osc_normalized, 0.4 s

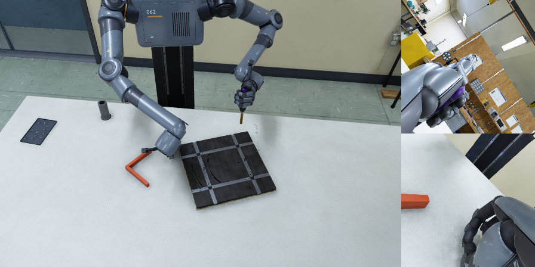R 505 -18 13, -4 6 -100, -99 9 5, 0, tips 17 40 107, 24 50 109, 6 44 68, -13 41 61. L 465 218 282, 41 -88 23, -88 -44 -15, 0, tips 68 -95 79, 25 -47 84, 6 -39 75, -13 -40 74. Base. Camera 1411 43 1087, -69 5 -73, 7 100 0

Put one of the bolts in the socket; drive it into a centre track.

[0.004, -0.013, 0.105, -0.044, -0.025, -0.055, 1.00, 0.000, 0.000, 0.000, 0.000, 0.000, 0.000, 0.000, 0.000, 0.000, 0.000, 0.000, 0.000, -0.002, 0.004, 0.027, 0.000, 0.000, 0.000, 1.00, 0.000, 0.000, 0.000, 0.000, 0.000, 0.000, 0.000, 0.000, 0.000, 0.000, 0.000, 0.000, 0.000, 0.000, 0.000]
